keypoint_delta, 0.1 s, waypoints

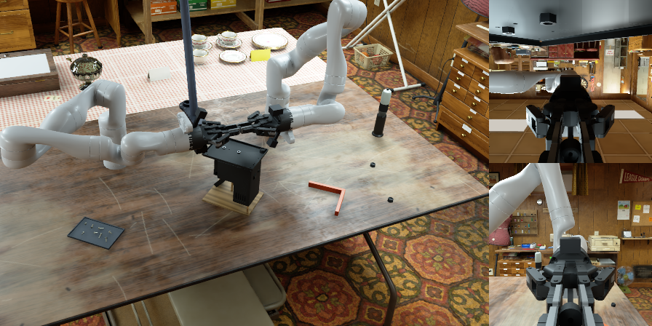R 2 917 1447, 91 0 41, 41 0 -91, 18. L 52 918 1469, -91 0 -41, 41 0 -91, 17. Camera 1211, 3 58 81, 100 -5 0

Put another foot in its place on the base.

R500500501494500513507500484 L500499500494502515507502485
